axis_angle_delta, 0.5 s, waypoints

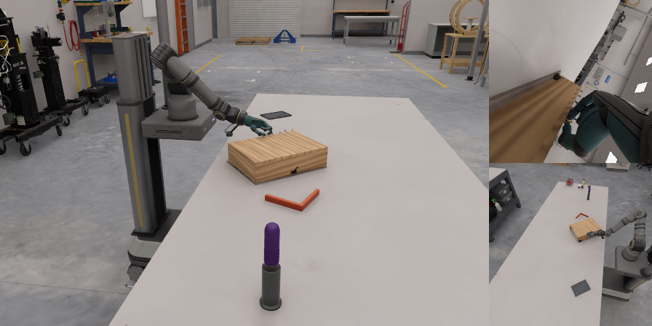R 486 -199 93, 67 -66 -35, 70 71 -1, 3, tips 14 28 91, 15 51 91, 5 37 62. Base. Camera 664 -1666 607, -17 90 -40, 98 18 -1

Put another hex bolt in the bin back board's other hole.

position: -0.7 0.7 0.8; rotation: 0.70 0.71 -0.01 9.8; gripper: 0.4; thumb: 0.0 -0.1 0.0; index: 0.0 0.1 0.0; middle: 0.0 0.0 0.0
base: 0.0 0.0 0.0
